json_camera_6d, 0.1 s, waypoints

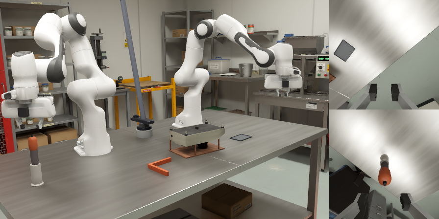R -525 64 1271, 3 98 19, 100 -1 -8, 55. L 666 -86 1832, 3 98 19, 100 -1 -8, 24. Camera 1297, -3 -98 -19
{"right": {"position": [-0.525, 0.064, 1.271], "rotation": [0.072, -0.192, 0.979, 0.997, -0.014, -0.076], "gripper": 0.055}, "left": {"position": [0.666, -0.086, 1.832], "rotation": [0.072, -0.190, 0.979, 0.997, -0.014, -0.076], "gripper": 0.024}}

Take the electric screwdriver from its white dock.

{"right": {"position": [-0.525, 0.065, 1.271], "rotation": [0.058, -0.193, 0.980, 0.998, -0.019, -0.063], "gripper": 0.055}, "left": {"position": [0.666, -0.086, 1.832], "rotation": [0.072, -0.190, 0.979, 0.997, -0.014, -0.076], "gripper": 0.024}}
